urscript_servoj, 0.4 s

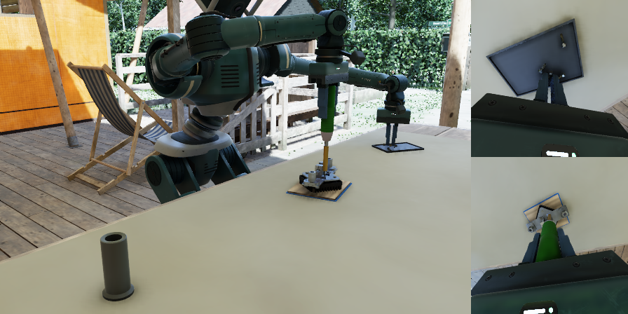R joints 105 25 -91 91 -77 95 66, 470 -80 205, 1 0 -100, 0 -100 0, 32. L joints 38 77 -44 93 -100 86 -54, 405 488 17, -1 1 -100, -91 -41 1, 7. Torso joints 292. Base. Camera 1005 -1003 379, -65 71 -26, 74 67 -1
servoj([1.8366, 0.4441, -1.5946, 1.5854, -1.3379, 1.6552, 1.1445]) # right
rq_move(182) # right
servoj([0.6700, 1.3503, -0.7706, 1.6241, -1.7512, 1.5005, -0.9393]) # left
rq_move(238) # left
set_torso([0.292])
set_base([0.000, 0.000, 0.0000])

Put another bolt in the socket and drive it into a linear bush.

servoj([1.8351, 0.4371, -1.5965, 1.5864, -1.3416, 1.6517, 1.1512]) # right
rq_move(255) # right
servoj([0.6651, 1.3484, -0.7730, 1.6191, -1.7525, 1.4933, -0.9427]) # left
rq_move(235) # left
set_base([0.000, 0.000, 0.0001])
